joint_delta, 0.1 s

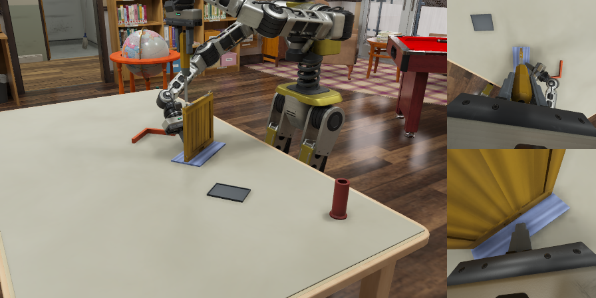R joints 59 10 -85 33 -56 61 -99, 515 -8 21, -13 70 -70, 98 19 0, 0. L joints 94 4 -58 47 70 -115 62, 562 74 392, 1 0 -100, 38 -92 0, 30. Torso joints 459. Base. Camera 1139 1286 613, -47 -79 -39, -86 51 0

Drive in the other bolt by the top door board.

R497495499490498499497500 L502498500493500500496471 B500500500
